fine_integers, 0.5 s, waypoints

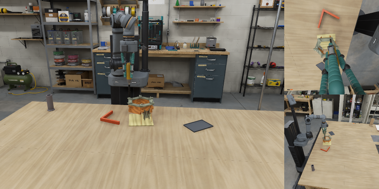R 452 117 284, 2 0 -100, -68 -74 -1, 30. Base. Camera 1675 315 595, -94 -9 -33, -10 100 0
45177,11726,28376,-29226,11398,-361,2996,0,0,0

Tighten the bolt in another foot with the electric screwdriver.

45146,11718,28464,-29258,11409,-370,1993,0,4,0
